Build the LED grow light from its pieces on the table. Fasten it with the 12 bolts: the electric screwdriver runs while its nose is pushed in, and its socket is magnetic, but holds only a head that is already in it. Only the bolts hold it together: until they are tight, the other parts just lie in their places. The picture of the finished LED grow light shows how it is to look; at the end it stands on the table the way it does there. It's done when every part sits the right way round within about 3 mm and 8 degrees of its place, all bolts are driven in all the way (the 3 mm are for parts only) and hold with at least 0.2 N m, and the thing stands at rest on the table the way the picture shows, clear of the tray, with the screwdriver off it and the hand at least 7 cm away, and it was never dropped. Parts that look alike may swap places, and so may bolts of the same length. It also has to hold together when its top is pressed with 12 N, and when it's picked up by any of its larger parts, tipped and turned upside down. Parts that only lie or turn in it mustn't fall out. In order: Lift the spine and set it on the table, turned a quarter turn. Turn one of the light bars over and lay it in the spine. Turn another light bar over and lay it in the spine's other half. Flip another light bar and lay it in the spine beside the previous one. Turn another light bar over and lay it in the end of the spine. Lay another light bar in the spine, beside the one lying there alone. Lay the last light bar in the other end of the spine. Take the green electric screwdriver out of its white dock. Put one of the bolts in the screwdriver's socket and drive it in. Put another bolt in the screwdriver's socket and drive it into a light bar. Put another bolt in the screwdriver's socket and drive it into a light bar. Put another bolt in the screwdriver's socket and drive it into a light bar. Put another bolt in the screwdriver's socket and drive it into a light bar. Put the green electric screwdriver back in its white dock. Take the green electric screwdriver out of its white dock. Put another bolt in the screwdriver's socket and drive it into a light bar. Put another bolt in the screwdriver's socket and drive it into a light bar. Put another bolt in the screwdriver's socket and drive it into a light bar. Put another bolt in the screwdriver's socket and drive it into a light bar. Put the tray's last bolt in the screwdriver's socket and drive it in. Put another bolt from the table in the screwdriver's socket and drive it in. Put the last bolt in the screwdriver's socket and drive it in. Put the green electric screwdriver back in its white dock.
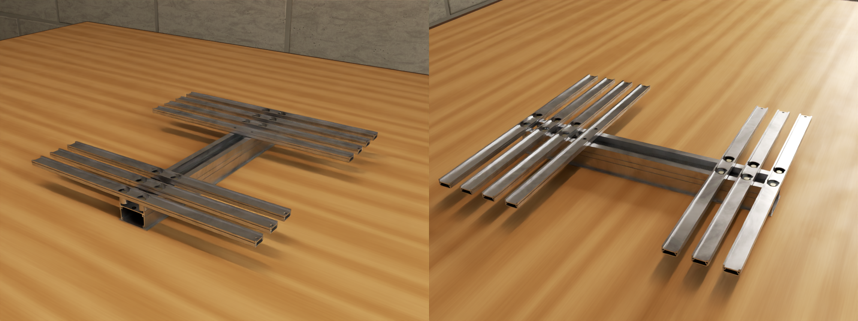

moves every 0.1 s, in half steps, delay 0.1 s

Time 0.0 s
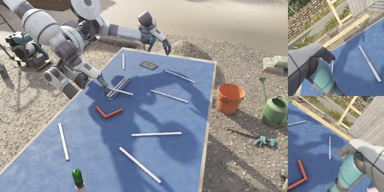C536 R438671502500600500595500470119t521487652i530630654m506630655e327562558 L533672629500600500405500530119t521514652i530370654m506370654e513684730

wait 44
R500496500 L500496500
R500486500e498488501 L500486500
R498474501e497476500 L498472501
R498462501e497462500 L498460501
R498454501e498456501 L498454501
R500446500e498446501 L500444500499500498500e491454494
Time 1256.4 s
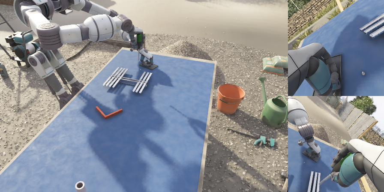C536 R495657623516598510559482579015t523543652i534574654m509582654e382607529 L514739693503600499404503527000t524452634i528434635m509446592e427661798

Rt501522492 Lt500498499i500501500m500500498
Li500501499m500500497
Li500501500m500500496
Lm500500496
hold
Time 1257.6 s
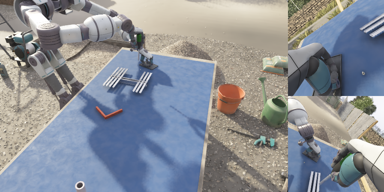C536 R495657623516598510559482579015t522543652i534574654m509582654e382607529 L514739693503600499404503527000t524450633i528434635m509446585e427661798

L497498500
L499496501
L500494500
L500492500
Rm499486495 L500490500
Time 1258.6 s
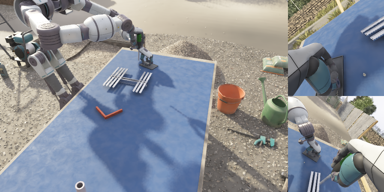C536 R495657623516598510559482579014t522543652i534574654m508581654e382607529 L513736694503600499404503527000t524450633i528434635m509446584e428660799

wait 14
L499496499
L499490499
R501498504500498500500 L500478500500500497500
R503496508500494500500 L501468499501502496500
R507494518500486500500t500522491 L498460493505506491500
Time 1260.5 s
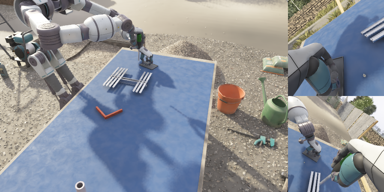C536 R495657624515598511558482580014t522543652i534574654m508581654e383607529 L513733693504600499404504527000t524450633i528434635m509446584e428659800

R510494527500478500500 L497456489511512483500
R516496538500472500500 L493454482515518473500
R519494546500466500500t501523491i498491497m500485494 L491458478520524464500e501494504
R522490552500462500500t501524491 L490462473523528459500
R524490553500460500500e562514557 L490464473526532453500
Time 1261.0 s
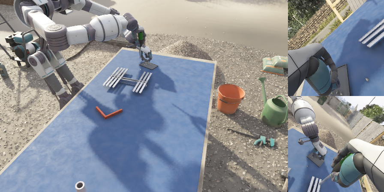C536 R499656634512598514535482592014t522543652i534574654m508581654e394612538 L513721689530595511414522545000t524450633i528434635m509446584e428657801

R524492553500460500500 L488468472527532451500
R522488555500460500500 L488468472526534450500
R522492555500460500500 L490470473526534450500
R522492555500460500500e565502576 L491470475527534451500
R522494560500464500500 L492470473527532451500i500502499
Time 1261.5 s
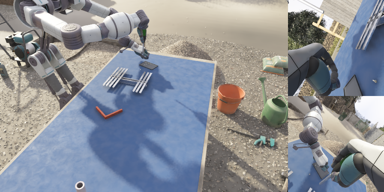C536 R505654647507598519501481598014t522543652i534574654m508581654e410615555 L512711682570570516445539574000t524450633i528434635m509446584e426659802

R520496566497468500500 L492472473526534450500e493500507
R517502575497476500500 L492472476526534450500
R516504579499482499500t500523491e544496573 L494472480526534453500
R510514576500490500500 L494476483525530457500
R506518566 L497478483520526461500
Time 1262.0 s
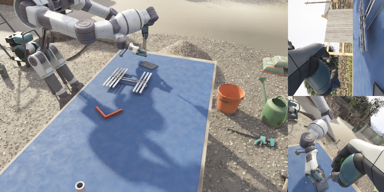C536 R509655664503598519481482597014t522543652i534574654m508581654e422615574 L512703676593536506480536591000t524450633i528435635m509446584e424659804

R502520547 L498482487515520470500
R503518528 L500488492511514480500
R502512513
R500508506 L500498497501504496500
Lt500498499
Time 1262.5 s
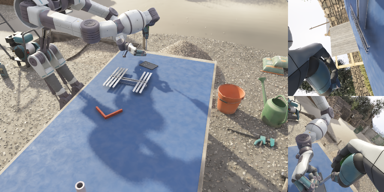C536 R510660673503598519481482596014t522543652i534574654m508582654e424618579 L512699674598518496499528596000t524450633i528435635m509446584e423659805

hold
hold
hold
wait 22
R499500499e501494499
R499504499
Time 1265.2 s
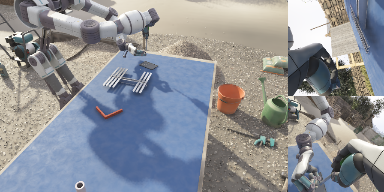C536 R510660673503598519481482596014t522543652i534574654m508582654e424618579 L512699674598517496499528596000t524450633i528435635m509446584e423659805

R499510499
R499518499
R499522499499498499500
R499518499
R500510500
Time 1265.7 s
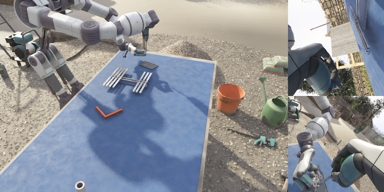C536 R509664673503598518480483596014t522543652i534574654m508582654e424620579 L512699674598517496499528596000t524450633i528435635m509446584e423659805

R500506500
hold
hold
hold
hold
hold
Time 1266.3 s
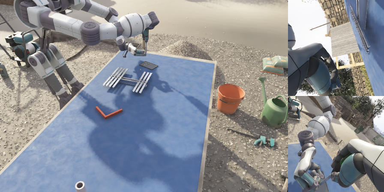C536 R509666673503598518480483596014t522543652i534574654m508582654e424621579 L512699674598517496499528596000t524450633i528435635m509446584e423659805

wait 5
Ri498491497
R499500499
hold
R500500500
hold
R500500503
hold
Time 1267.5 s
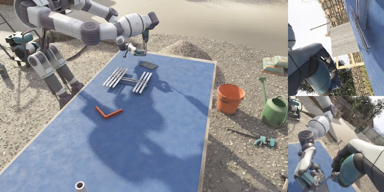C536 R509666673503598518480483596014t522543652i533574654m508582654e424621579 L512699674598517496499528596000t524450633i528435635m509446584e423659805

hold
R500498500
hold
R500500500
hold
R501500501
Li500502499
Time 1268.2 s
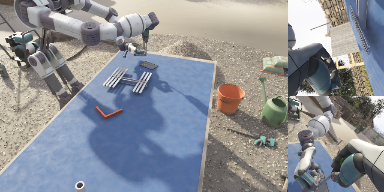C536 R510667673503598518480483596014t522543652i533574654m508582654e424621579 L512699674598517496499528596000t524450633i528435635m509446584e423659805

hold
R499500501
hold
hold
hold
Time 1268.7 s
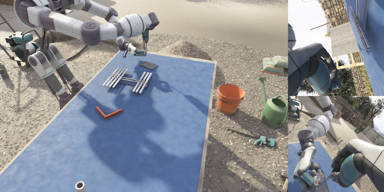C536 R510667673503598518480483596014t522543652i533574654m508582654e424621579 L512699674598517496499528596000t524450633i528435635m509446584e423659805

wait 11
R499500499
R499500499501504501500
R499500499501516501500
R499498501500528500500
R497498500500532500500
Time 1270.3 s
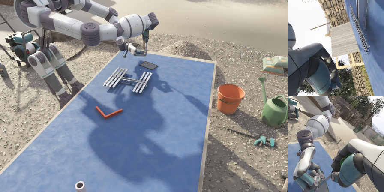C536 R510667673504598518487482598014t522543652i533574654m508582654e422622576 L512699674598517496499528596000t524450633i528435635m509446584e423659805

R497498500501532499500
R499500501501532499500e479488461
R497500503501534499500
R497498503500534500500
R496500501501532499500
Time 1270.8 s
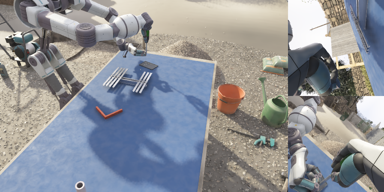C536 R510667674509598516515483597014t522543652i533574654m508582654e418618567 L512699674598517496499528596000t524450633i528435635m509446584e423659805

R497498503501532499500t501523492
R499498501501532499500e488464475 L500498500
R499498501500532500500
R499498501500532500500
R499498501501532499500t501522492
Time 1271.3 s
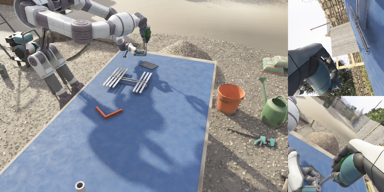C536 R510667674513598513542483589014t522543652i533574654m508582654e415610562 L512699674598517496499528596000t524450633i528435635m509446584e423659805

R499500501501532499500 Lt500497499i500503498m500500499
R499500501500532500500m500486495e497454497 Lm500499498
R499500501500532500500 Lm500500499
R499498504500534500500 Lt500498499
R497502503500534500500 Lm500500501
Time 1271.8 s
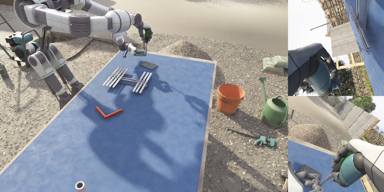C536 R510667674516598508568483572014t521543652i533574654m508582654e415600561 L512699674598517496499528596000t524450633i528435635m509445583e423659805

R500500503499532499500t501521492 L500500500
R500498503499532499500i498492497e504500507
R500498503500532500500
R500498503501534499500
R500500503500534500500
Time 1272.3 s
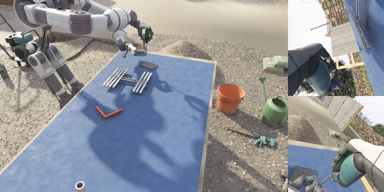C536 R510667674518598504585483549015t521543652i533574654m508582654e416601563 L512699674598517496499528596000t524451633i528435635m509445584e423659805

R500500503499532499500t501522492e513504518 Li500502499
R500498503499532499500
R500498503499532499500
R500496503500534500500 Li501503498
R501498501500534500500 Lt501497499m500500499
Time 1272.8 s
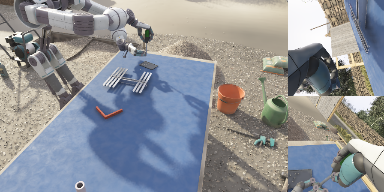C536 R510667675519598499596482523015t521543652i533574654m508582654e419603568 L512699674598517496499528596000t524451633i528435635m509445584e423659805

R500500503500534500500e519498532 Lm500500498
R501500501497532500500 Li500502499m500500499
R500498503497532500500
R500498503499534501500 Lm500500501
R500498503500534500500
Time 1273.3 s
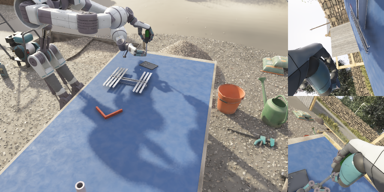C536 R510667675518598494598482498015t521543652i533574654m508582654e424603576 L512699674598517496499528596000t524450633i528435635m509445582e423659805

R500500500500530500500m500485494
R500498500t502522492
R500496500499506501500
R500492500
R499490501
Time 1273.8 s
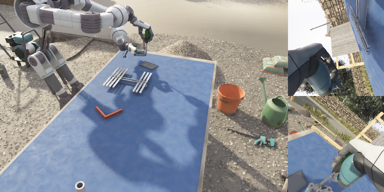C536 R510667675516598491597483482015t521543652i533574654m508582654e426604580 L512699674598517496499528596000t524450633i528435635m509445583e423659805

R499488501e500486503
R499484501 Lm500500501
R500476500
R499474499 Lt500497498i500502499m499500500
R499474499 Lt500496498i500503499m500500498
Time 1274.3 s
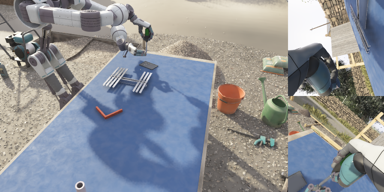C536 R510663675516598491597483482015t521543652i533574654m508582654e426601580 L512699674598517496499528596000t524450633i528436634m509445584e423659805

R500480500 Li501503499m500500497
R500488500 Lt501495498i501504499m500499497
Lm500499497
Li500504498
Lt500496498i500503499
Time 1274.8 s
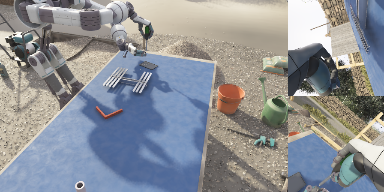C536 R510660675516598491597483482015t521543652i533574654m508582654e426600580 L512699674598517496499528596000t524450633i528436635m509444580e423659805

Lm500501501
Lt501496498m500501502
Li501502499m500501503
Lm500500503
Li500502499m500500503
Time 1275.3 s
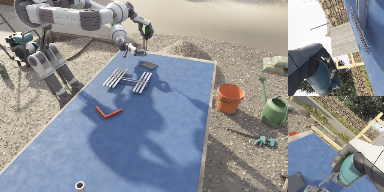C536 R510660675516598491597483482015t521543652i533574654m508582654e426600580 L512699674598517496499528596000t524450633i529436635m509445582e423659805

hold
Rt502522492
hold
hold
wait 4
R500494497 Lt501492496i501506497
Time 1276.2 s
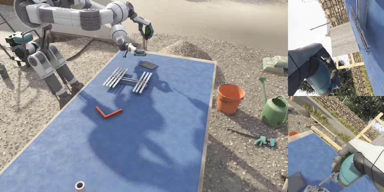C536 R510660675516598491597483482015t521543652i533574654m508582654e426600580 L512699674598517496499528596000t524450633i528436635m509445584e423659805

R501488490 Lt502489494i502508495
R501478479 L497500497500500503500
R499472463e485480472 L491502492499498507500t501491495i501507496
R496468444 L484504482495496517500t501494496i500505497m500500501
R490470427 L477508469491494527500t500500498i499500499m500501505
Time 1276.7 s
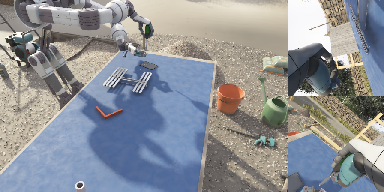C536 R511656670516598491597483482015t521543652i533574654m508582654e423597574 L511700673598520496498529596000t524448633i529436635m509445584e424659804

R483484414500496500500e457490426 L468514458488492538500t501505500i499493501m500500507
R477500411500490500500 L459518447485492547500t500507500i498491501m500500507
R474520414500484500500e443508415 L453520439484490554500
R474534423500476500500 L452524437484488557500
R477544431500468500500 L452524437484488560500e540498453
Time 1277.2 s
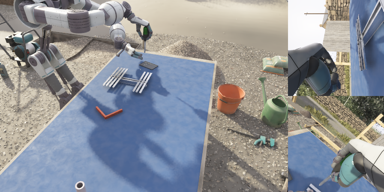C536 R506656649517598492598482490015t521543652i533574654m508582654e410598554 L501705661584555498478536591000t524455633i527428635m509446593e430661795

R480552437500464500500 L452524440483488561500
R482558441500460500500e435526432 L455522440481490560500
R483560442501458501500 L456526439481490560500
R483558442501458501500 L459526441483488558500
R482558441501460501500e440514450 L456528441484488560500e523506453
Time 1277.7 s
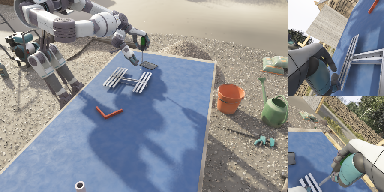C536 R501672632519598498595483526015t522543652i533574654m508582654e394605537 L486715644541591493450529581000t524456633i527427635m509446593e437662784

R482558441500460500500 L459528444483490558500
R485556444501460499500e457494467 L462530447483490556500
R486552451503464500500 L467534457485490547500
R491542458501470501500 L472536465489492537500
R494528469501478501500t502522492 L484532476491496524500e500510483
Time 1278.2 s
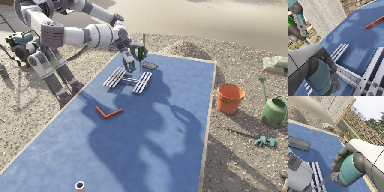C536 R497685620519598503583482553015t522543652i533574654m508582654e384604530 L476722632503599483434514574000t524456633i527427635m509446593e440666774

R497518480500484500500 L488532486495498514500
R498508490 L496524496
R499502496 L496518499
R499500499501500501500 L500508500
R499498501
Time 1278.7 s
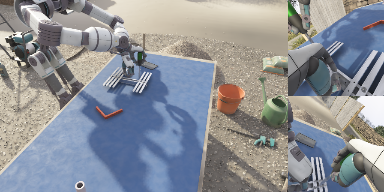C536 R496688616518598505578482561015t522543652i533574654m508582654e383603529 L474729629494598480432510572000t524456633i527427635m509446593e439668772

hold
hold
L500500500499500501500
hold
L501500501500500500500
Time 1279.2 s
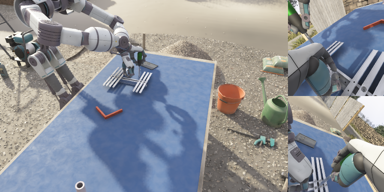C536 R496688617518598506578482561015t522543652i533574654m508582654e383603529 L474729629494598480432511572000t524456633i527427635m509446593e439668772

hold
hold
hold
hold
hold
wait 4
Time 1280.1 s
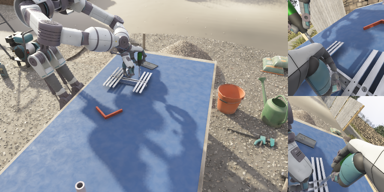C536 R496688617518598506578482561015t522543652i533574654m508582654e383603529 L474729629494598480432511572000t524456633i527427635m509446593e439668772

hold
hold
hold
hold
hold
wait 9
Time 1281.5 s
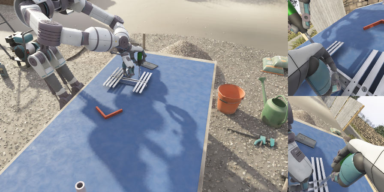C536 R496688617518598506578482561015t522543652i534574654m508582654e383603529 L474729629494598480432511572000t524456633i527427635m509446593e439668772

Ri499493498
hold
Rm500485493
hold
hold
Rm500485494
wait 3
Rt502521493
R500502500
R500506500
